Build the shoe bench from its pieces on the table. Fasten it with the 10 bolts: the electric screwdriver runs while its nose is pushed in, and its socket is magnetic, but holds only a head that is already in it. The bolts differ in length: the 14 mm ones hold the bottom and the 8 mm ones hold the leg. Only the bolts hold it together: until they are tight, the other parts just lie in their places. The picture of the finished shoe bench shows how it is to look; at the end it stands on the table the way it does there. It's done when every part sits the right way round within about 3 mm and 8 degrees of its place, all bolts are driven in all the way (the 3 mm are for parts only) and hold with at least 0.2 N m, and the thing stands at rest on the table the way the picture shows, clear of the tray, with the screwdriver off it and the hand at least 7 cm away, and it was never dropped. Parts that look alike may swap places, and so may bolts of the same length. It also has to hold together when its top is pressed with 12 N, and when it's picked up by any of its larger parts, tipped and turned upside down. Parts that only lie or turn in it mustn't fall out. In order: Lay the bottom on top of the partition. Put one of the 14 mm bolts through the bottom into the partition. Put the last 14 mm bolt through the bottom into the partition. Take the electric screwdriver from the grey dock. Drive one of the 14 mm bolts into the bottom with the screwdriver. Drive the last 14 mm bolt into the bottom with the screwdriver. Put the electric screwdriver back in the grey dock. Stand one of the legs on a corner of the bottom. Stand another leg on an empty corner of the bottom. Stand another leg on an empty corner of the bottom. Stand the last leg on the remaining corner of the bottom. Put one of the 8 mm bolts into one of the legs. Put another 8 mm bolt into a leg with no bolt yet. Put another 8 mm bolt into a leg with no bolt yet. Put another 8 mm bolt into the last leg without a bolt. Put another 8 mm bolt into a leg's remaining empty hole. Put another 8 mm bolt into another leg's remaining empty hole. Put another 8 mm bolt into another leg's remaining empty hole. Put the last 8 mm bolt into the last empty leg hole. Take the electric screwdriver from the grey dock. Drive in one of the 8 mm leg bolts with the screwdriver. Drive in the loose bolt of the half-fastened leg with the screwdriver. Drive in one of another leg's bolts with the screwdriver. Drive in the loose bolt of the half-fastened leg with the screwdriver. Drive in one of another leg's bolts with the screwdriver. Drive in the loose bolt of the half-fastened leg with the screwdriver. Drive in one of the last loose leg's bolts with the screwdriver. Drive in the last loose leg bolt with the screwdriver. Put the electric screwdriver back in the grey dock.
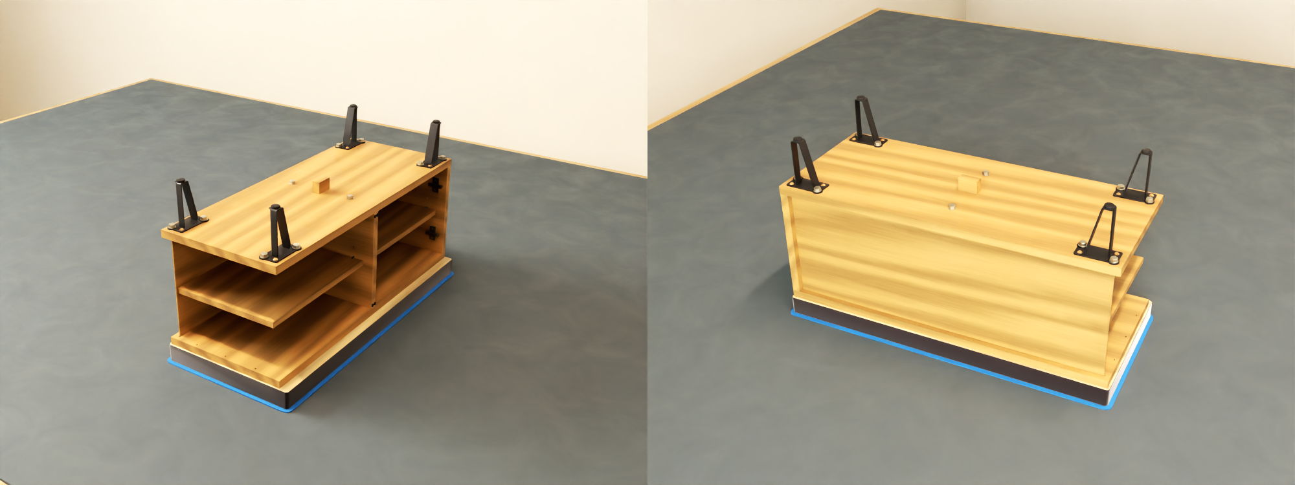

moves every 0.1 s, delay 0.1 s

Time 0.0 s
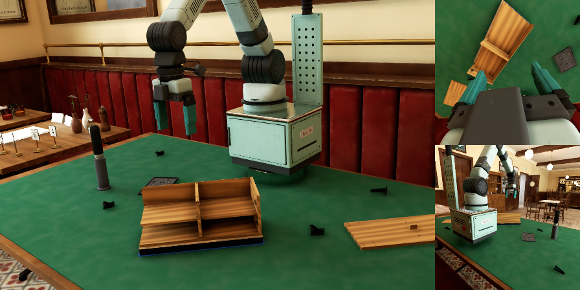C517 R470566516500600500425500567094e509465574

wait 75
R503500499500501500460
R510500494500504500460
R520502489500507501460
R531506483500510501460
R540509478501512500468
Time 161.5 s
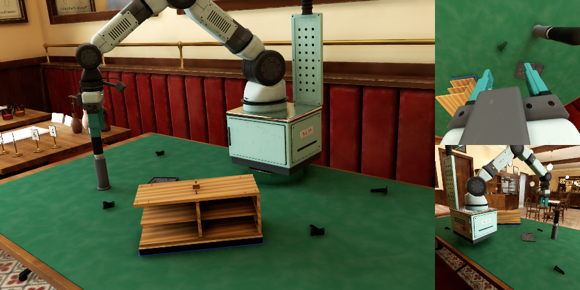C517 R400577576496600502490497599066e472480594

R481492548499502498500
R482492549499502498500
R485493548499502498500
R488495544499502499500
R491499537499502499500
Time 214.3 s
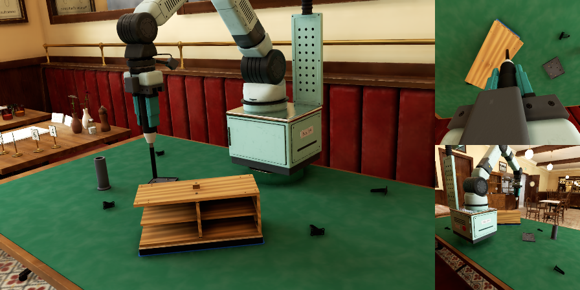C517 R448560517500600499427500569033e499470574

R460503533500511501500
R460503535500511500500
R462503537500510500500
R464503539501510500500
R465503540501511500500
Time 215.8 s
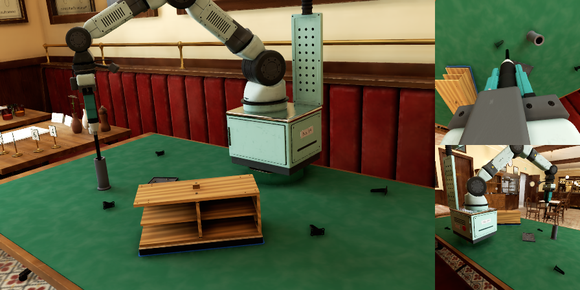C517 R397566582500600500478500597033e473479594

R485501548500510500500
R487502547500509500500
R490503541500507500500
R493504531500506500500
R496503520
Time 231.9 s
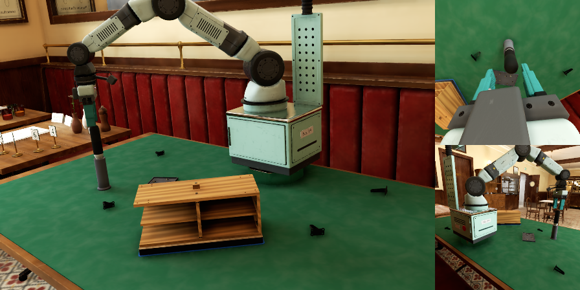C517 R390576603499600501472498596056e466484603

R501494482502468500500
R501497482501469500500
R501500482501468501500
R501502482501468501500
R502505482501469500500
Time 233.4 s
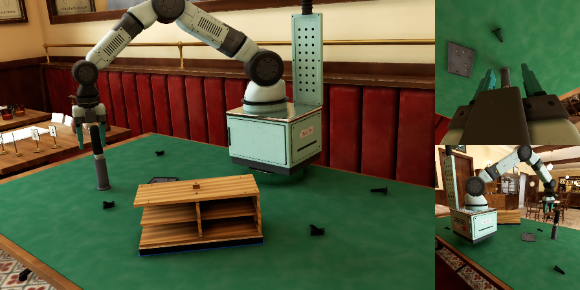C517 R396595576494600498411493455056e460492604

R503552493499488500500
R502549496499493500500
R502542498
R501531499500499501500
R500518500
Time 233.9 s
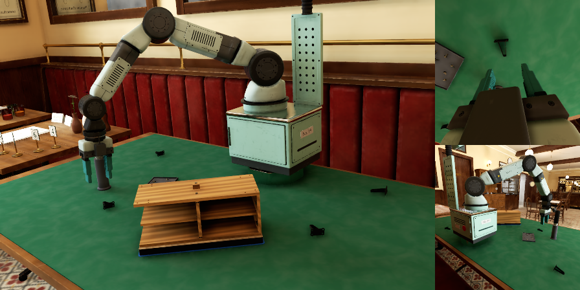C517 R397620573494600495420493441056e453506602

R500507501500500500500
hold
hold
hold
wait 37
R500503500500500500466
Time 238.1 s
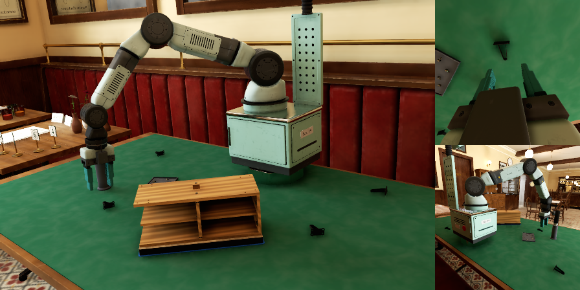C517 R397623573494600495420493441056e452507602

R500511501
R500519501
R500524501500501500500
R500524500
R500520500
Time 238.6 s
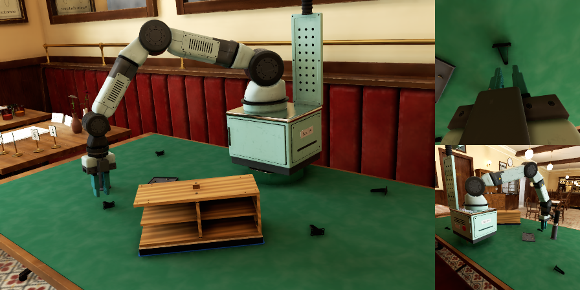C517 R397633574494600495419493442022e450514601

R500513500
R500507500
hold
hold
hold
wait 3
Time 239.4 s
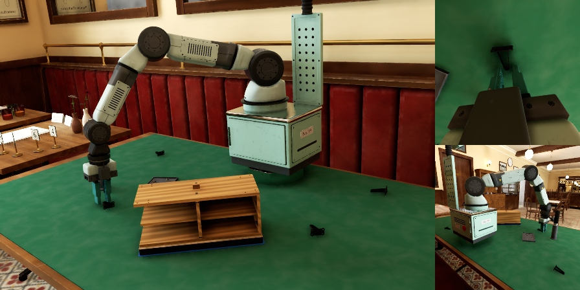C517 R397636574494600495419492442022e449517601

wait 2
R500501500
R500502500
R500503499
R500503499
R500503500
R500500500
hold
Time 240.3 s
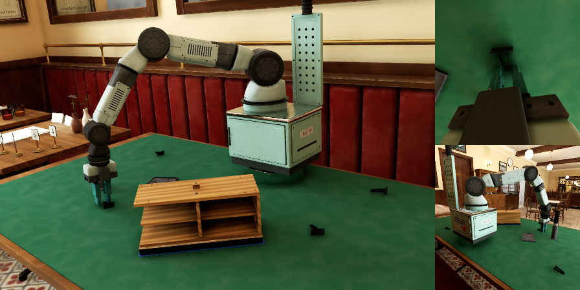C517 R397637574494600496419493442022e449517600

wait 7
R500500500500500500494
hold
R500500499500500500494
R500500500500500500494
R500500500500500500496
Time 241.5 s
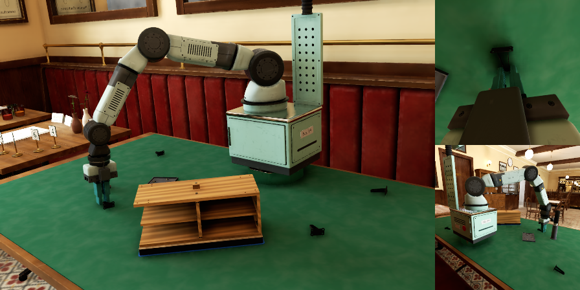C517 R397637573494600495419493442010e449517600

R500500500500500500497
hold
R500500500500500500497
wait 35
R500499500
R501492498499498503500
R502484495498495507500
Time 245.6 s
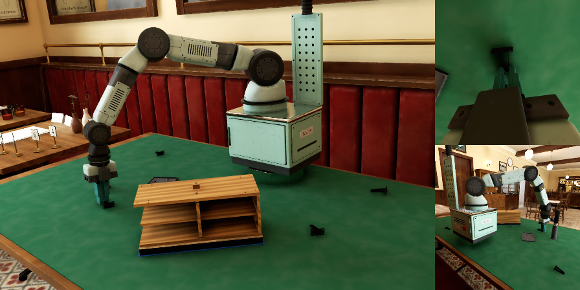C517 R397636573493600495420491441009e449516601

R504479490496489513500
R505478484494484519500
R505479481494481522500
R505481479495479524500
R504485479497479525500
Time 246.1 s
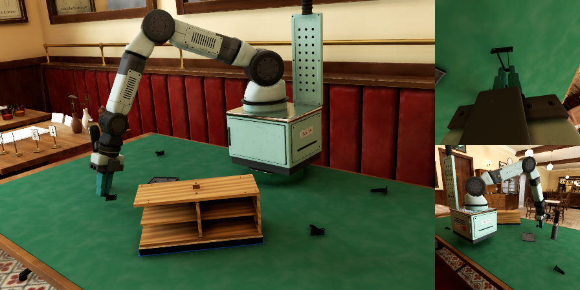C517 R400626566467593481443464426009e457501596

R503487478499479525500
R503488478501480525500e514503455
R504489478502481526500
R504492480503482527500
R505494480505483528500
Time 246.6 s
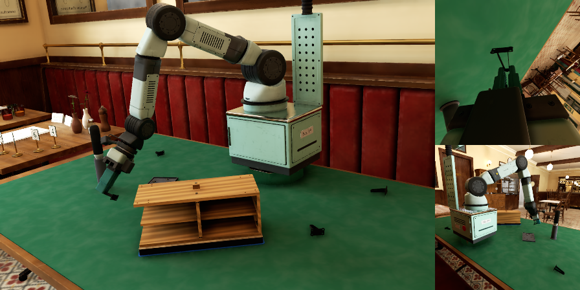C517 R403620555440570461495448414009e465502573

R505496480507484528500
R506498480508485529500e507533466
R507500482509487529500
R509502482511489529500
R510504482512491529500
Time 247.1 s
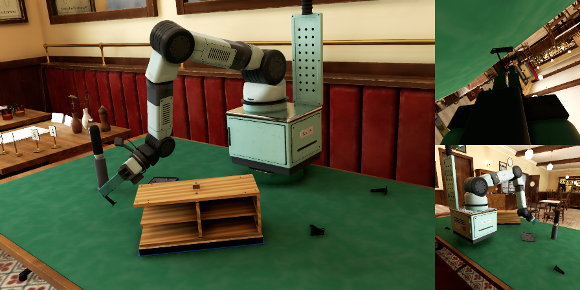C517 R407618545424540448542469415009e471520555

R511507484513493529500e520549465
R511509487513495525500e528552463
R510510490511497520500e533548466
R507511494507499513500e526539477
R503511498503500506500
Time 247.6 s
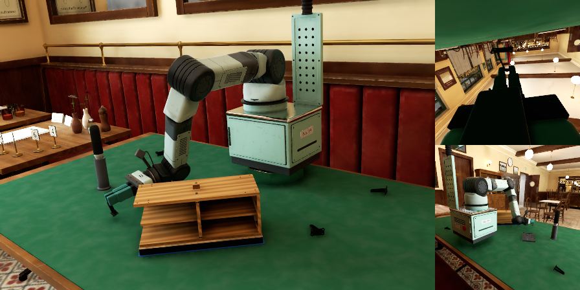C517 R412622539418515445556509418009e485543539

R501507499e506513496
R500503499500501501500
R500501500
hold
hold
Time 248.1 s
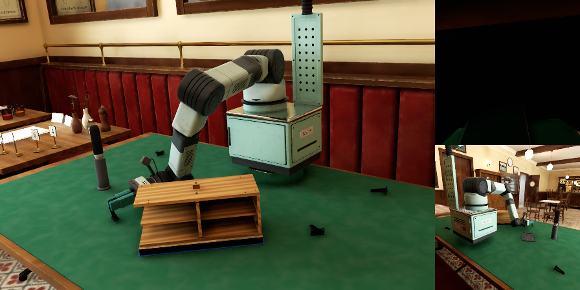C517 R413624538417512446555512418009e487546538

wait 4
R500501500
Re505505497
R500502500e508507495
R500502499e508508495
R500502500
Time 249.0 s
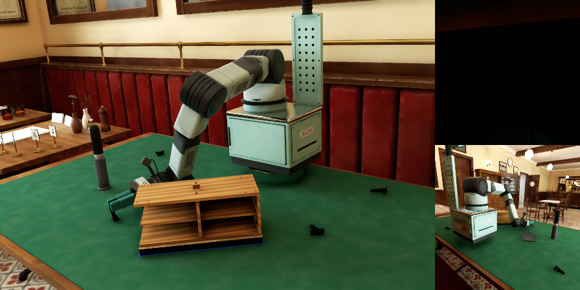C517 R413625538417512446555512418009e489549536

R501503500
R500500500
hold
hold
hold
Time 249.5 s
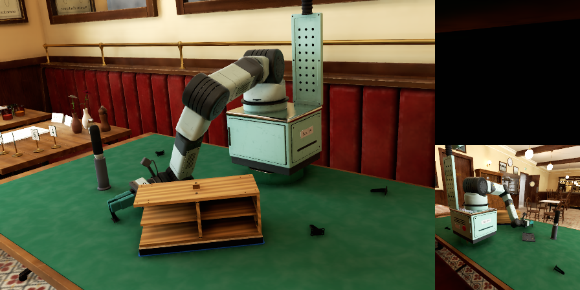C517 R413625538417512446555512418009e490549536

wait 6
R500500500500500500523
hold
hold
hold
hold
hold
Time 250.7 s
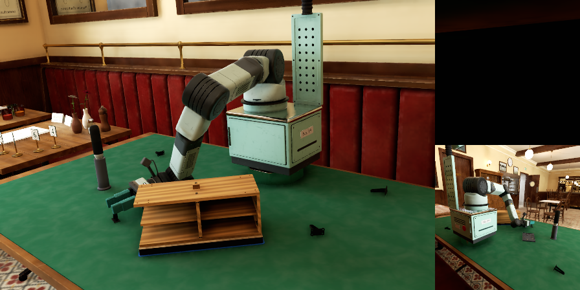C517 R413625538417512446555512418032e490549536

hold
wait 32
R500498500500500499500
R500491500499500498500
R499485500498501495500
R498486500496503486500
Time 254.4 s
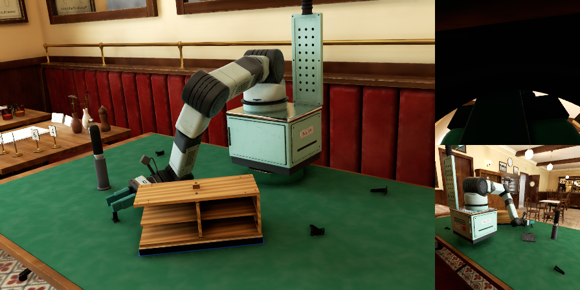C517 R413622538417515446555509417032e490545536

R498491500493506478500
R499494501492509473500
R500496501491510471500e489443519
R500499502492512471500
R501501502493513472500
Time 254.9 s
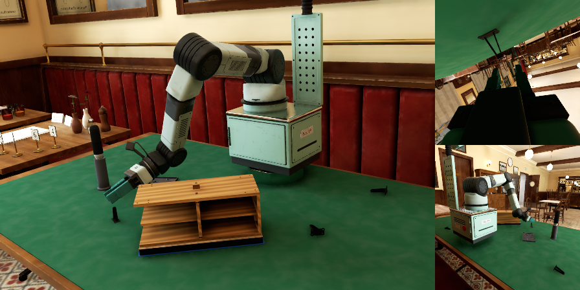C517 R412619539424547456537476410032e485518543

R502501502493515473500
R502501502494516474500
R502502502495517474500
R501502503495519475500
R502503503496520476500
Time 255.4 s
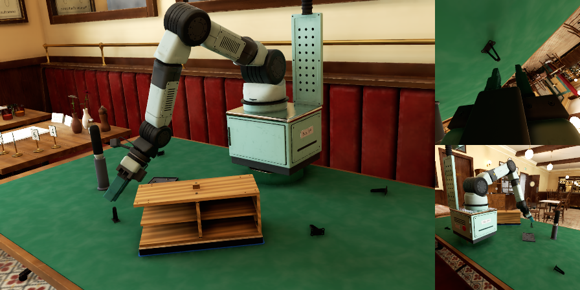C517 R413620540442576471492459409032e479500557

R503502502498521476500
R503502502499521476500
R503503502499522476500
R503503503500523477500
R504503502502523478500e489511506
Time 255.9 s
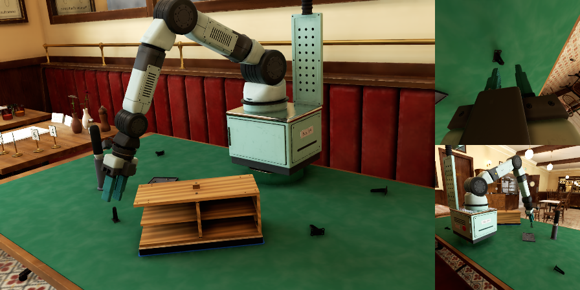C517 R414621541471595488442473423032e470497570

R503503501503522479500
R503503500503520481500
R501503501503516486500
R501504500502510490500
R500503500501505495500
